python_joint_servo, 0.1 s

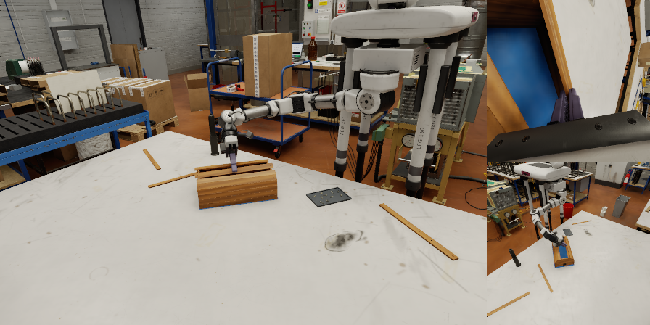R joints 105 79 -90 85 -58 74 -165, 618 -385 127, 47 53 -70, 47 53 71, 5. Torso joints 646. Base. Camera 1409 349 661, -69 -59 -42, -63 77 -5
arm.servo_j([1.828, 1.371, -1.563, 1.483, -1.012, 1.291, -2.874])
arm.gripper.move(0.005)
torso.move(0.646)
base.move(0.000, 0.000, 0.000)

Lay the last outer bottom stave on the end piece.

arm.servo_j([1.825, 1.362, -1.567, 1.476, -1.014, 1.291, -2.880])
